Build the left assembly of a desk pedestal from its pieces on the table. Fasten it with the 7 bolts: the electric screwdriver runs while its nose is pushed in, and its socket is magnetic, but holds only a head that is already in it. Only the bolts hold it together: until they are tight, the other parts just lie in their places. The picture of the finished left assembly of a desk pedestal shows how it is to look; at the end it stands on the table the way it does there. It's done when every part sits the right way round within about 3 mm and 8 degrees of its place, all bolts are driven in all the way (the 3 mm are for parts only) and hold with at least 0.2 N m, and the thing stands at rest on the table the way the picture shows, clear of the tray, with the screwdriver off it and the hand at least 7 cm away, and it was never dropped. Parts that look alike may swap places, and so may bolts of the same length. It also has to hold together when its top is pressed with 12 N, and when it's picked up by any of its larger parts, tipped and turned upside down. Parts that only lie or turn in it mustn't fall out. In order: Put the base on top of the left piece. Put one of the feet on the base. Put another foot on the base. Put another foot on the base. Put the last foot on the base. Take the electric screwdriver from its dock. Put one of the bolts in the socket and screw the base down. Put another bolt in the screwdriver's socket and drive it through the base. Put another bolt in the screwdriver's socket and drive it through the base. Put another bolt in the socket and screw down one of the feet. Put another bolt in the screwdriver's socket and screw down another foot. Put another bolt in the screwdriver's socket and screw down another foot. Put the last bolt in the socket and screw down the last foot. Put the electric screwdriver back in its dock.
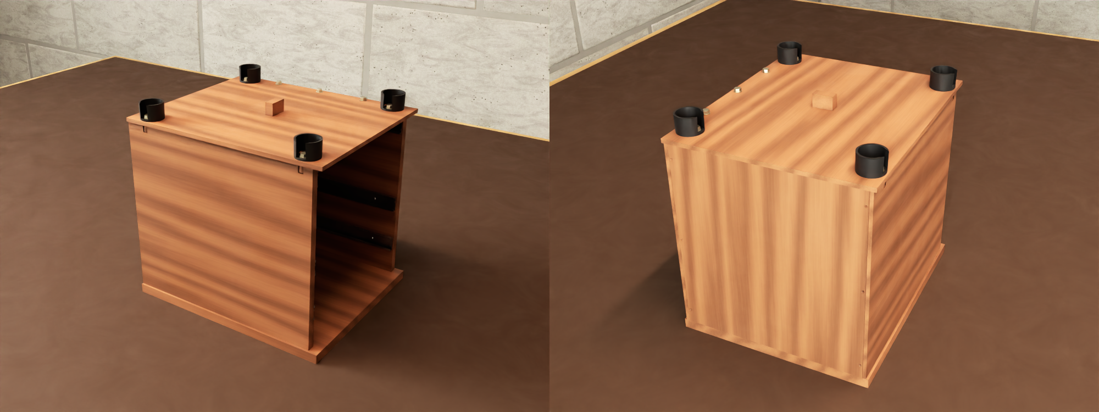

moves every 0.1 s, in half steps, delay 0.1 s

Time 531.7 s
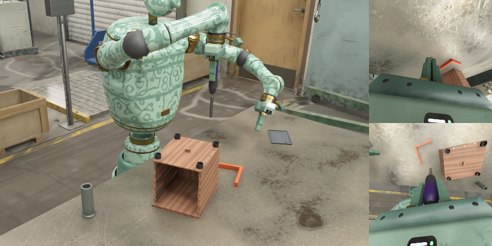C523 R529603587500600500465500406031e464568563 L586680647466584458514460409003e579620737

L449468449452550485500
L449468449452548483500
L449470449450548481500
L452472450450544481500
L450470451447542480500
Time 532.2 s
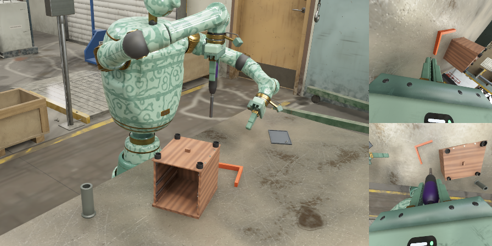C523 R529603587500600500465500406031e464568563 L573672633454568444469428438003e578625733

L450470453446538476500
L450468453444536474500
L450468453444534474500
L450468455444532474500
L450468455442528473500
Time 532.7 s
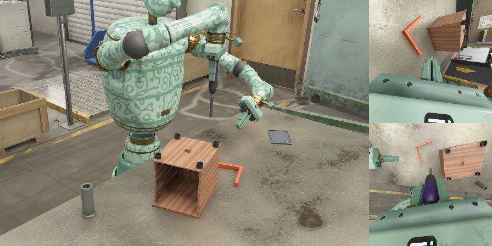C523 R529603587500600500465500406031e464568563 L560664620445549432439421493003e575633728

L452466454441526471500
L452466454441522469500
L452470452439520469500
L452470452439516469500
L452470454439512469500
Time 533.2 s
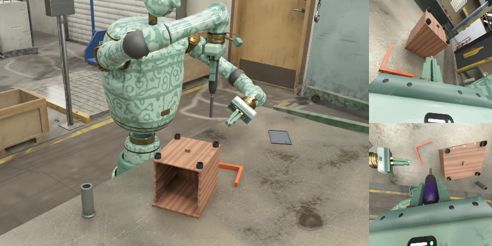C523 R529603587500600500465500406031e464568563 L547655607439526426425452545003e569642720

L455474458446510472500
L457480459455506476500
L459484459466504482500
L464492462480502490500
L472498469491500496500
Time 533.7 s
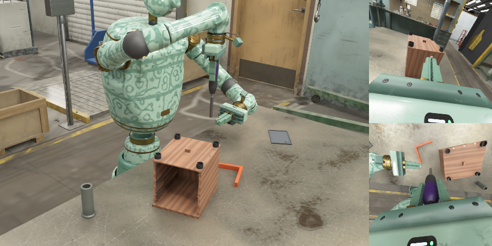C523 R529603587500600500465500406031e464568563 L535649595436506423423495563003e560651709

L480498479498500498500
L490498490
hold
L498498500
L498498500
hold
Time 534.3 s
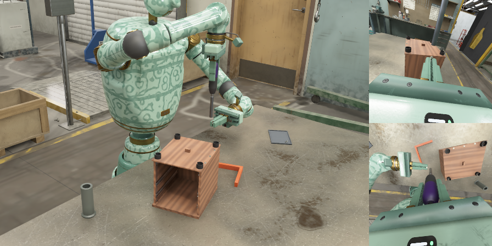C523 R529603587500600500465500406031e464568563 L531649590436505423423499564003e558652705

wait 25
R498498502
R501500506
R504504509
R509508513
R511510514
R511512512
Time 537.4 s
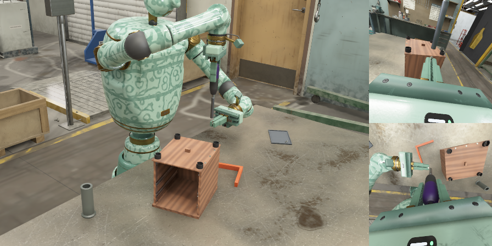C523 R530604589500600500465500406031e466569563 L531649590436505423423499564003e558652704

R506514509
R503514506
R501512504
R500508502
R498508502
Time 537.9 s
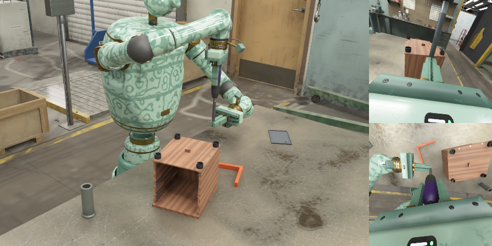C523 R532608590500600500465500406031e468571563 L531649590436505423423499564003e558652704

R498510502
R498508500
R498508500 L498494500498500500500
L498494500498500500508
hold
